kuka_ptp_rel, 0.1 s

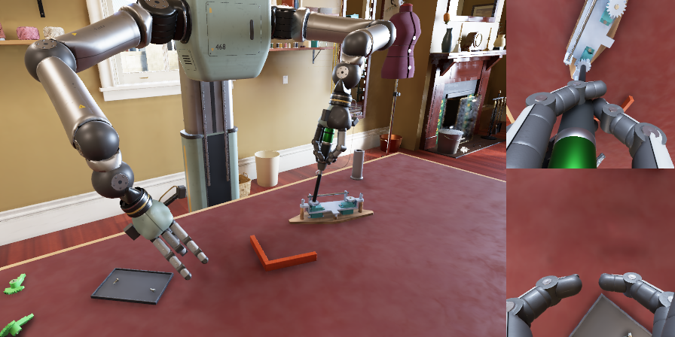R joints 54 63 -82 77 -57 20 101, 475 -366 819, 0 50 -87, 100 0 0, 15, tips 0 -18 129, 23 100 132, 0 15 130, -23 103 129. L joints 80 38 -91 108 -70 -6 -23, 488 83 954, 3 -27 -96, 100 1 3, 22, tips 0 9 144, 23 6 140, 0 -31 149, -23 2 141. Torso joints 822. Base. Camera 1122 -569 1256, -79 50 -35, 54 84 -2

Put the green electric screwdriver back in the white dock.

R: PTP_REL {A1 -0.01, A2 -0.02, A3 -0.02, A4 -0.12, A5 0.00, A6 0.08, A7 -0.09}
L: PTP_REL {A1 -1.33, A2 2.65, A3 0.56, A4 0.16, A5 2.55, A6 1.40, A7 -2.74}
L: GRIP(7.2)
